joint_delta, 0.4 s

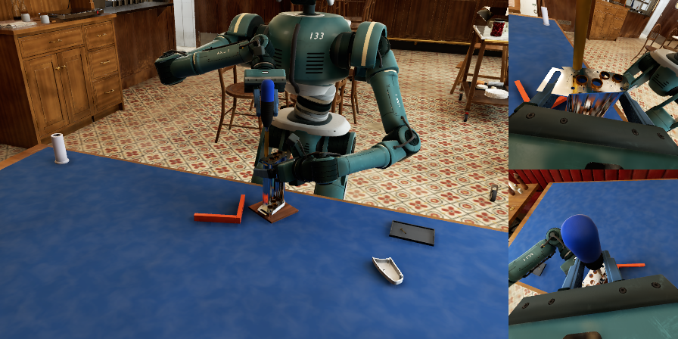R joints 78 23 -73 128 42 -88 67, 431 34 310, 67 38 -64, 50 -87 0, 34. L joints 38 29 -45 80 -65 87 -85, 406 47 136, -44 -83 -34, -89 46 1, 100. Torso joints 399. Base. Camera 1423 457 670, -81 -37 -44, -42 91 1

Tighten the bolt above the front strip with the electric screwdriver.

R498501498502496500501466 L500500500501500500500500 B500500500
